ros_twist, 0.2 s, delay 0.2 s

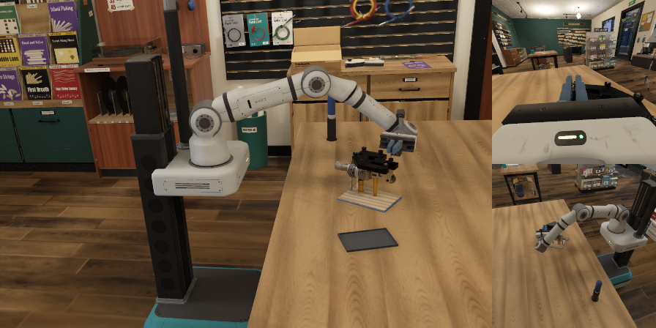R 688 -114 186, -28 -96 8, -96 29 4, 6. Base. Camera 529 -1617 758, -19 91 -38, 98 18 -7

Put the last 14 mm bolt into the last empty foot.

twist: {linear: {x: 0.001, y: 0.000, z: -0.011}, angular: {x: 0.00, y: 0.00, z: 0.00}}
gripper: {position: 0.000}
cmd_vel: {linear: {x: 0.000, y: 0.000}, angular: {z: 0.00}}
